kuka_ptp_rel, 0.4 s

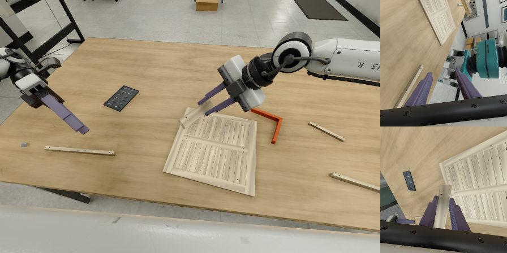R joints 94 41 -101 105 -80 46 -81, 484 -21 169, 15 57 -80, -58 -61 -54, 29. L joints 91 56 -122 53 -27 107 -49, 389 357 148, -47 -72 -52, -36 -38 85, 60. Torso joints 344. Base. Head 4 55. Camera 142 5 542, 57 4 -82, 7 -100 0

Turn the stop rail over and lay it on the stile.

R: PTP_REL {A1 2.06, A2 -6.06, A3 -3.48, A4 -10.90, A5 2.79, A6 10.09, A7 16.88}
R: GRIP(0.5)
L: PTP_REL {A1 7.88, A2 8.27, A3 -2.18, A4 3.59, A5 -16.56, A6 -6.65, A7 7.00}
SET_torso({t1 -3.1})
